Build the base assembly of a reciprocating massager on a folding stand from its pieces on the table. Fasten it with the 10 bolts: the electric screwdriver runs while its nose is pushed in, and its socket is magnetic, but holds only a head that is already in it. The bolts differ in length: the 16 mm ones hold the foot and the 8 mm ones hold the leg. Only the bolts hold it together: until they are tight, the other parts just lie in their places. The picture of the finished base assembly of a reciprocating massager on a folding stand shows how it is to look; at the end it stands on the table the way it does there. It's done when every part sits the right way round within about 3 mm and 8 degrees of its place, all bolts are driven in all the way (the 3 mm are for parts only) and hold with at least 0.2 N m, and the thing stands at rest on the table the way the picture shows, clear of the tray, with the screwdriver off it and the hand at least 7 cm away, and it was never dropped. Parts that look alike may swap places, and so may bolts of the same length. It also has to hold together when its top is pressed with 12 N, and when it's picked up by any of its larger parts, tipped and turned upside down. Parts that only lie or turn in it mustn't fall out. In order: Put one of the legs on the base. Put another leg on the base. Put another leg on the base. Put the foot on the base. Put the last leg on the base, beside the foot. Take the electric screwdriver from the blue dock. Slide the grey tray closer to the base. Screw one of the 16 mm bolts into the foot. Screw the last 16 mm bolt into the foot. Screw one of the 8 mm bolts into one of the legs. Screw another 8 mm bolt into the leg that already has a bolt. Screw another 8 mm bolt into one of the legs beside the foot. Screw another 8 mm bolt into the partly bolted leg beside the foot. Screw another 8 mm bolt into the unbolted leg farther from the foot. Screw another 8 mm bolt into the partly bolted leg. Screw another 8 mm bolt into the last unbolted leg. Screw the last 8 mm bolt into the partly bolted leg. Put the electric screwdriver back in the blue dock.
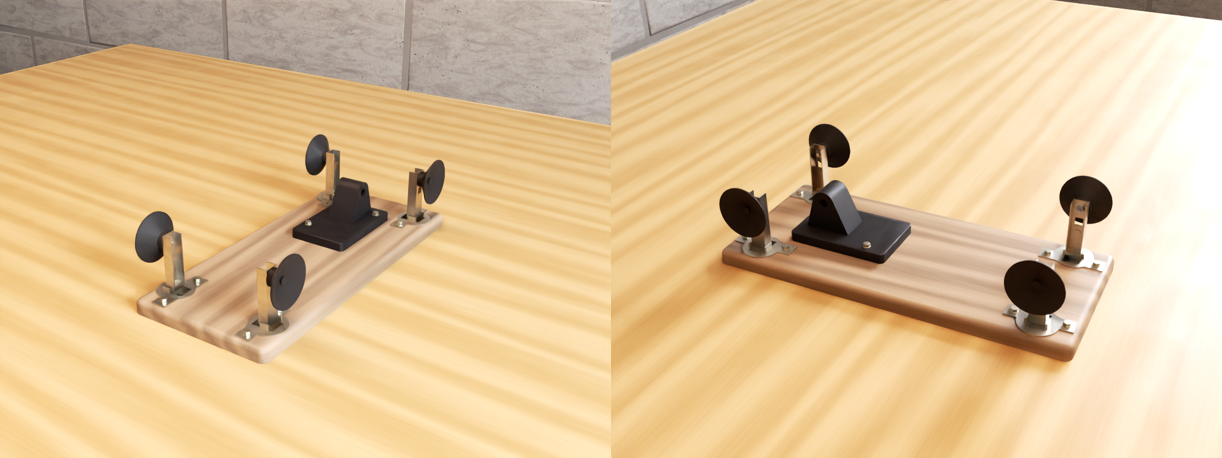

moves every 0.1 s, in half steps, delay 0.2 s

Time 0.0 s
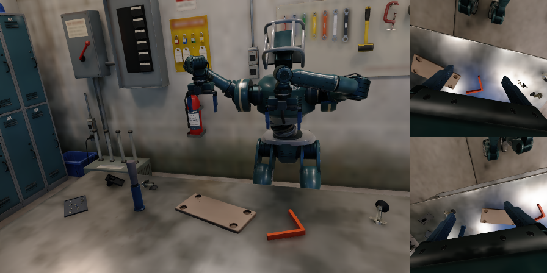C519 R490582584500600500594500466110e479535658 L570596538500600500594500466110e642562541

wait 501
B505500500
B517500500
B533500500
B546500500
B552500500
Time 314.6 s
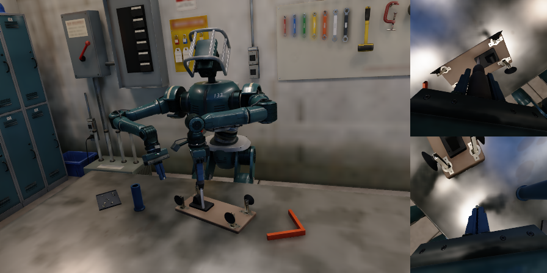C519 R439648553522594474423500436002e377592624 L483628510499600499483501598036e553576538

L501512502
hold
L500510500
hold
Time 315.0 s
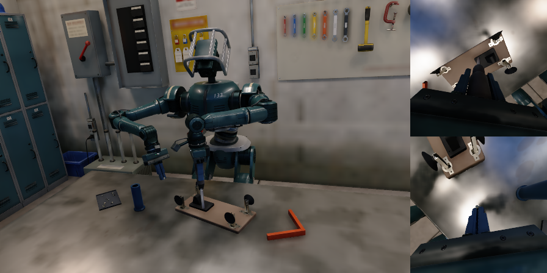C519 R439648553522594474423500436002e377592624 L483628510499600499482501598036e554576538

hold
hold
hold
hold
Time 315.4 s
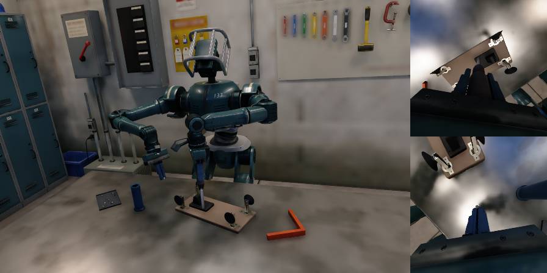C519 R439648553522594474423500436002e377592624 L483628510499600499483501598036e554576538

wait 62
L501510502502498499500
L501510502502492499500
L501510502500486500500
L501510502501482502500
L500510500503478500500
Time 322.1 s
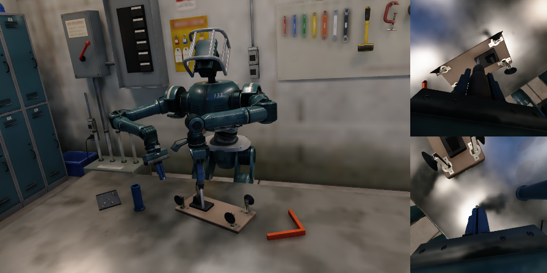C519 R439648553522594474423500436002e377592624 L483628510499600499480501598036e553576538

L500510500503476500500
L500510500502478499500
L500510500502482499500
L500510500501488502500
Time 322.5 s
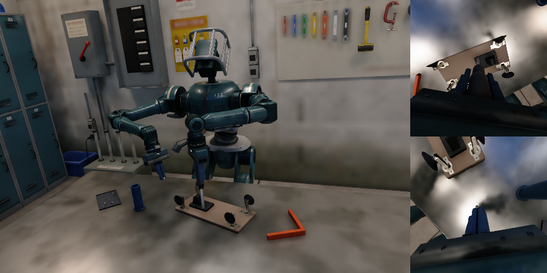C519 R439648553522594474423500436002e377592624 L483628510499600499465501594036e554576538

L500510500501494502500
L500510500
hold
hold
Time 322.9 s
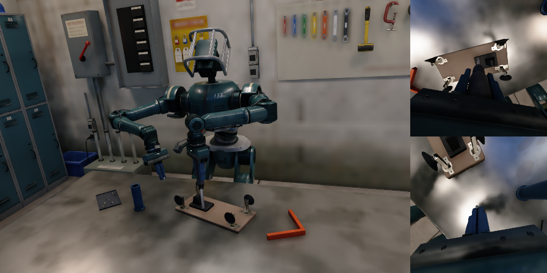C519 R439648553522594474423500436002e377592624 L483628510499600499457501590036e553576538

hold
hold
hold
hold
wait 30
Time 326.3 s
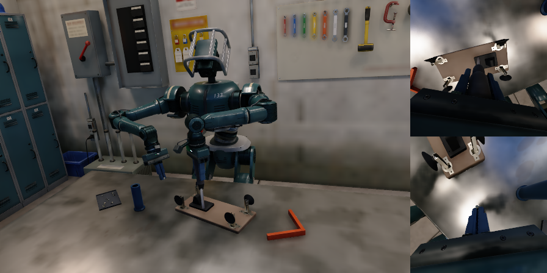C519 R439648553522594474423500436002e377592624 L483628510499600499456501590036e553576538

L500510500500496500500
L500510500500490500500
L500510500501482502500
L500510500501474502500
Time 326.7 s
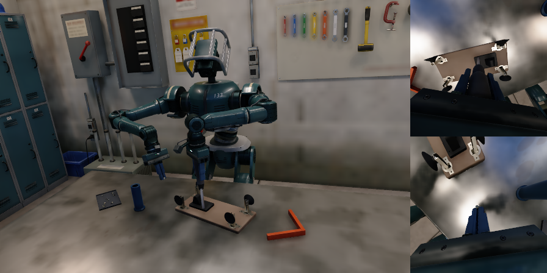C519 R439648553522594474423500436002e377592624 L483628510500600499454501589036e553576538

L500510500501470502500
L498510501500468500500
L498510501502468499500
L498510501503470500500
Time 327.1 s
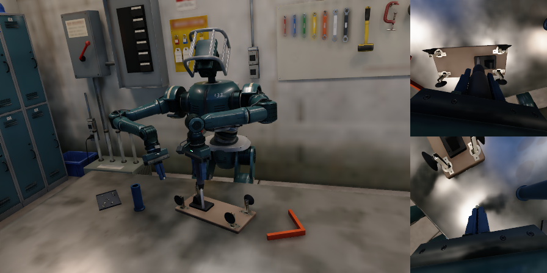C519 R439648553522594474423500436002e377592624 L483628510499600499438501579036e553576538

L501510502501476502500e503498500
Re497494500 L500510503501488502500
hold
hold
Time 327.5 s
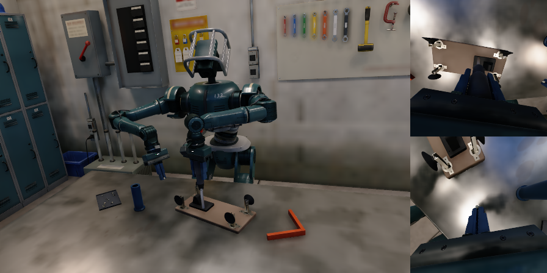C519 R439648553522594474423500436002e377592624 L483628510500600498424501565036e553576538

hold
hold
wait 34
L500510500503502500500
L501508502503512500500
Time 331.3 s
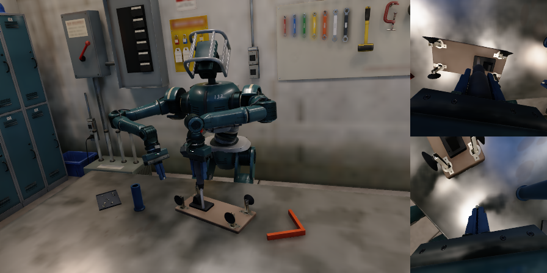C519 R439648553522594474423500436002e377592624 L483628510500600498424501565036e553576538

L501508502501522502500
L501510502501530502500
L500510500503534500500
L500510500503538500500
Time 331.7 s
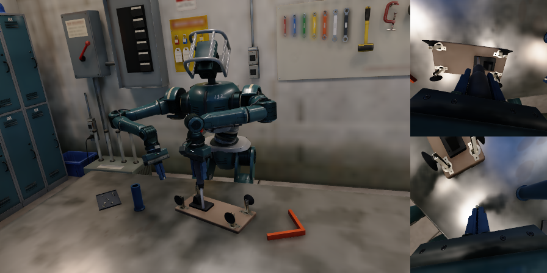C519 R439648553522594474423500436002e377592624 L483628510500600498430501571036e553576538

L500510500503538500500
L500510500503536500500
L501510502503536500500
L501510502501538502500
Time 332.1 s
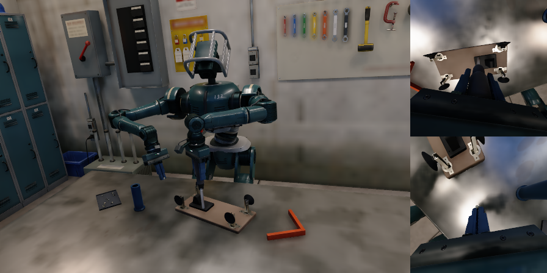C519 R439648553522594474423500436002e377592624 L483628510500600499451501587036e553576538

L501510502501536502500
L500510500503532500500
L498510501502526499500
L498510501
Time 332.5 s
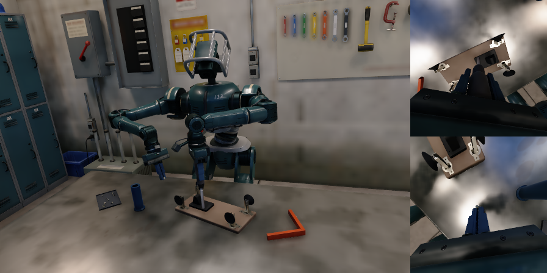C519 R439648553522594474423500436002e377592624 L483628510499600499476501597036e554577538

L500510500501504502500
hold
hold
hold
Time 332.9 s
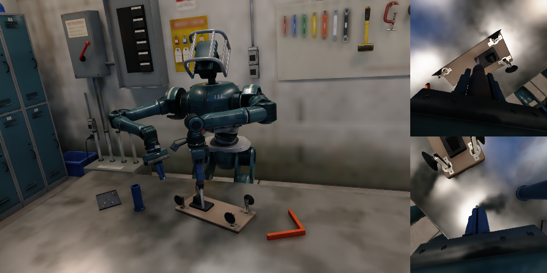C519 R439648553522594474423500436002e377592624 L483628510500600499487501599036e553577538

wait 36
L503504497505500503500
L509500492511500509500
L517500483518500514500
L521502476523502520500
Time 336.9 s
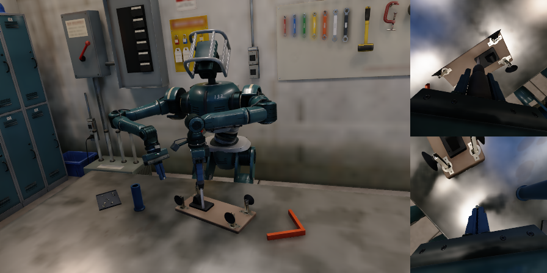C519 R439648553522594474423500436002e377592624 L483628509499600500488500599036e553577538

L526506472527502522500
L526508469528500523500
L526510469528500523500
L523510472526500520500
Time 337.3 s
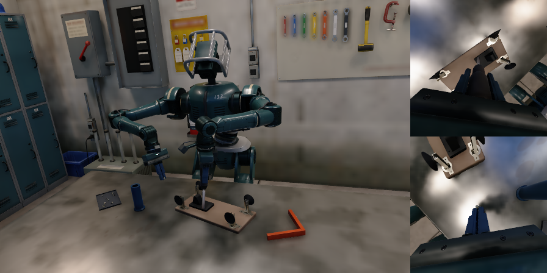C519 R439648553522594474423500436002e377592624 L488628504486598515489483598036e558581538

L517508480519500515500
L512504487512500511500
L509494492
L506480492501500502500
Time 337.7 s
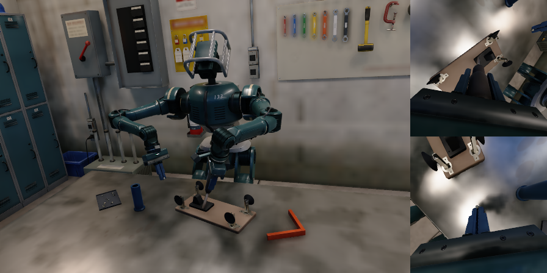C519 R439648553522594474423500436002e377592624 L493631498471590533493464593036e557586538

L506462492
L508448491
L502438499503498500500
L489432512506492498500
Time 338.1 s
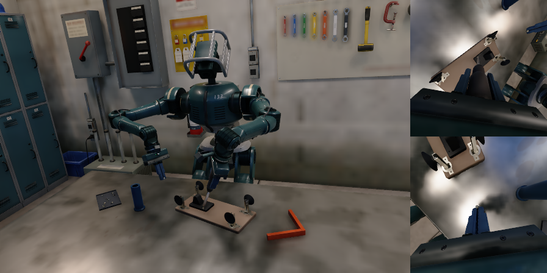C519 R438648553522594474423500436002e377592624 L495625496469588535494461592036e556583538

L470436532509484495500e498466501
L447446549513478494500
L436466564516474494500
L433486572517472493500
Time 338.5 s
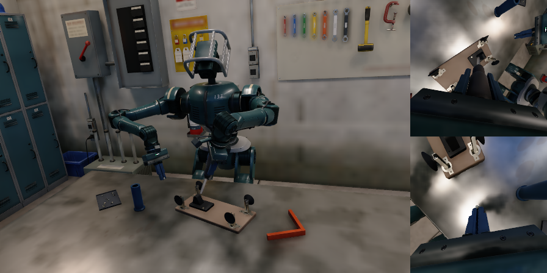C519 R439648553522594474423500436002e377591624 L492613499468588537487458590036e555578538

L434500574517472493500
L431512574519472491500
L430516575520472493500
L428514576519472491500
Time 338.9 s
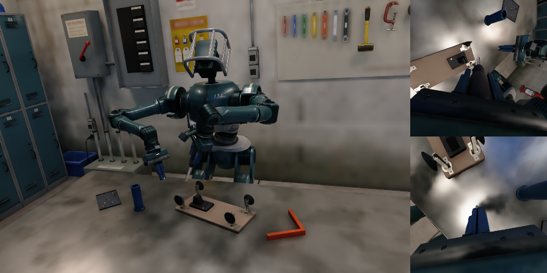C519 R439648553522594474423500436002e377591624 L477609514465585540467449579036e554577538

L436514567516476494500
L443518556513482494500
L462516536507488496500
L480512517504494499500
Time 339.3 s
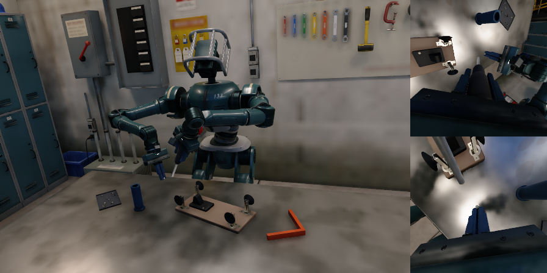C519 R439648553522594474423500436002e377591624 L462613530462581544449442563036e550580538

L494506505
hold
hold
hold
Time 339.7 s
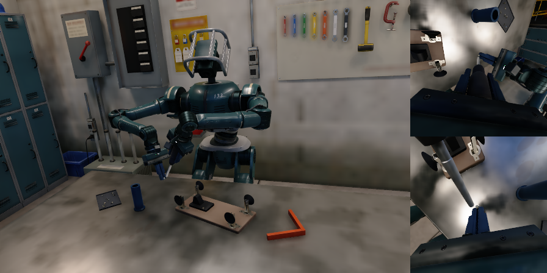C519 R439648553522594474423500436002e377591624 L456616535461580546444440558036e547582538

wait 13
L499500498
L495502497
L490504495
L489506496
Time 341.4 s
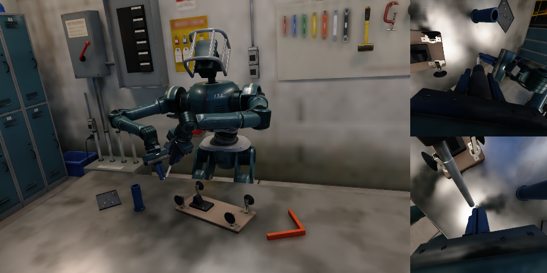C519 R439648553522594474423500436002e377591624 L456616535461580545445440558036e547582538

R500498500 L492506499
L494502500
L497500503
hold
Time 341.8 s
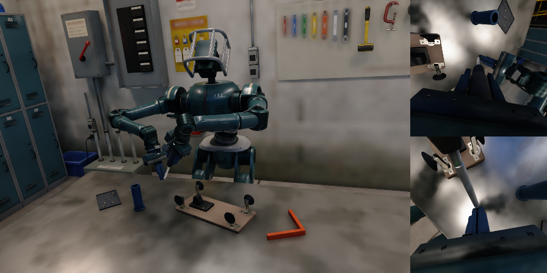C519 R439648553522594474423500436002e377591624 L454618534461580546445440558036e544583538

L498500501
L498502501
hold
L500502503
